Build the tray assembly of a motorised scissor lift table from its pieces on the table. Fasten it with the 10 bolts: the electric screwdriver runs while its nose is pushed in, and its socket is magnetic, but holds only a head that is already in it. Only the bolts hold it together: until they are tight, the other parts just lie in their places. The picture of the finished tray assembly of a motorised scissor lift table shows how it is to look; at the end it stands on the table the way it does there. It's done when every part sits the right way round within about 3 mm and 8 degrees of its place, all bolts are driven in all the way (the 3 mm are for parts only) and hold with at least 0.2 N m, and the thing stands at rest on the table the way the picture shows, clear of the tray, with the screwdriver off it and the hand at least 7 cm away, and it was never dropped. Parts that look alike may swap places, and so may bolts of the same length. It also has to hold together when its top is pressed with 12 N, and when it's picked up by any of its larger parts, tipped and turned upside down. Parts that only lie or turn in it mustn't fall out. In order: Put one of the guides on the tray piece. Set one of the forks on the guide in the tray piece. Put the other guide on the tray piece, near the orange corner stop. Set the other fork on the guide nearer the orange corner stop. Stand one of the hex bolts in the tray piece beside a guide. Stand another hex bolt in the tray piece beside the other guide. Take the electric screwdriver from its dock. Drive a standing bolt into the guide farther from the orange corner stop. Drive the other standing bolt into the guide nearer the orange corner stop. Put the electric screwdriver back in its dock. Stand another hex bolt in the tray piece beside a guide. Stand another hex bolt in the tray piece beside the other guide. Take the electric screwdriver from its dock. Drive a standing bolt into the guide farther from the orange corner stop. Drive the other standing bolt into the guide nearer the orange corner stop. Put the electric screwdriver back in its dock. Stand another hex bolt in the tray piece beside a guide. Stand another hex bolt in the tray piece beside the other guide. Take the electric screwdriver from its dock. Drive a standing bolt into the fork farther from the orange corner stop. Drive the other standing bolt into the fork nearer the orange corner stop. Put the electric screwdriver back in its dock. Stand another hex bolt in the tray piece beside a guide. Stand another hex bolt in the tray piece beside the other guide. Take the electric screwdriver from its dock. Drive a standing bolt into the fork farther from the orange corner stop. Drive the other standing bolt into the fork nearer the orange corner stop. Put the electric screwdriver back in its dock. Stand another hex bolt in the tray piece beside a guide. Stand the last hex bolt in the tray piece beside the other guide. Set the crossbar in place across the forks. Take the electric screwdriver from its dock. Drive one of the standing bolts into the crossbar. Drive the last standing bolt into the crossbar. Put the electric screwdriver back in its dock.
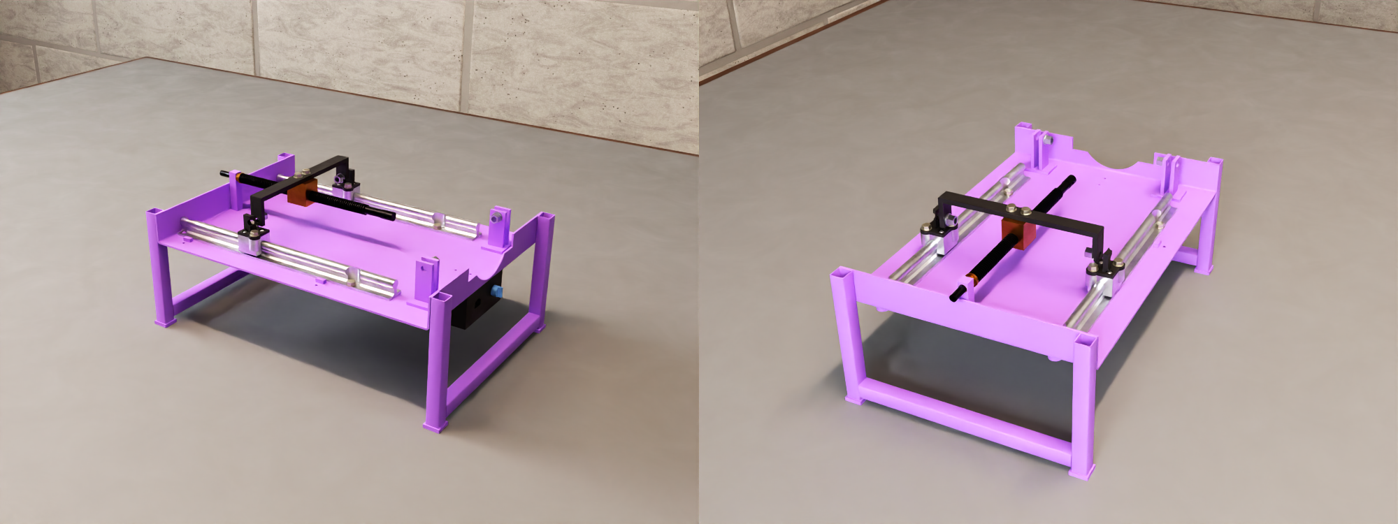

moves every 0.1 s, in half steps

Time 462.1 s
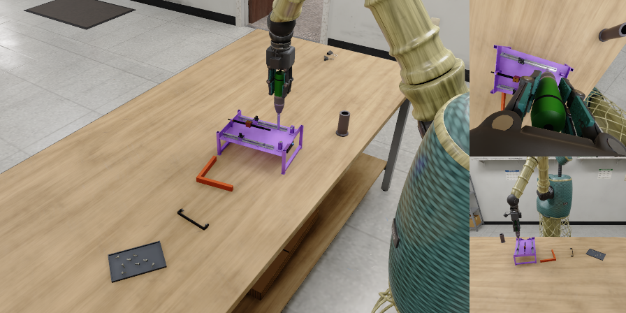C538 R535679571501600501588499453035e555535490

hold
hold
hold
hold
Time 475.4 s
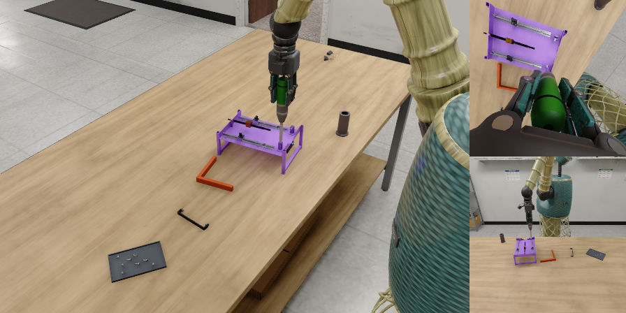C538 R534669541501600499588499453035e562525462

R503502497
R500504497
R500504497
R501504499
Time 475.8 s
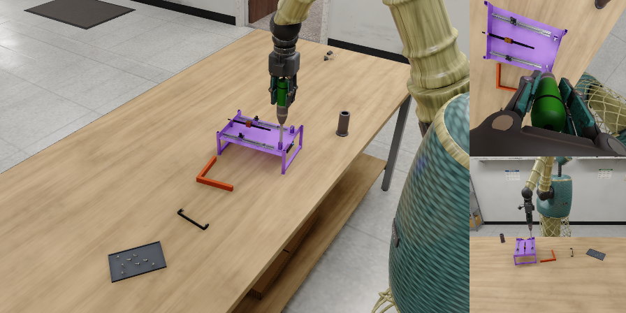C538 R535670541501600499588499453035e561525463

R501506499
R499508499
R499508499
R499508499
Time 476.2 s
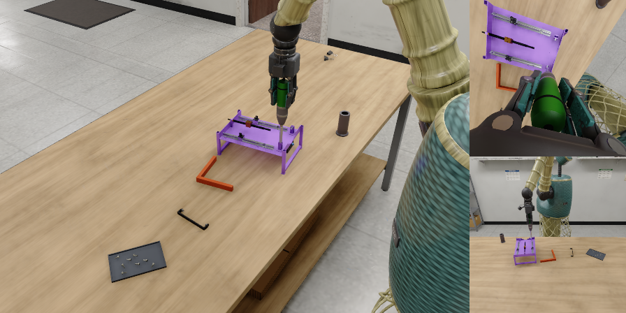C538 R534671541500600500588500453035e561525464

hold
R501506499
hold
hold
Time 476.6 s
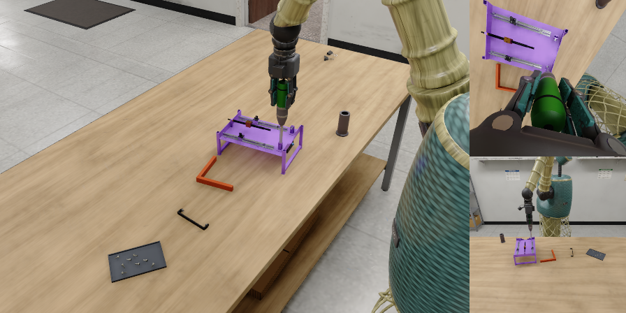C538 R534671541501600500588499453035e561526464

hold
hold
hold
hold
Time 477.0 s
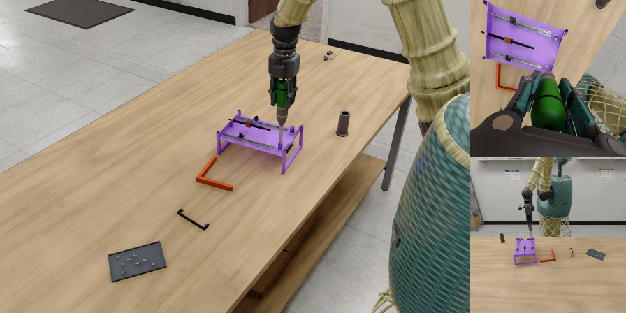C538 R535671541501600500588499453035e561526464

hold
hold
hold
R500500497
